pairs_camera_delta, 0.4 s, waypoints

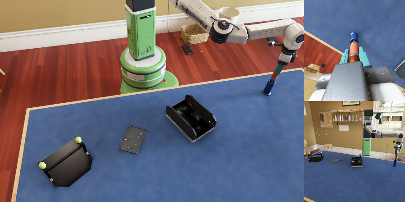R 676 -166 1313, 0 66 75, -49 66 -57, 30. Base. Camera 1819, 0 -66 -75

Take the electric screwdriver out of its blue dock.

position x=-1 y=-64 z=-72 grip=-30 | base forward=+0 left=+0 turn_left=+0.0
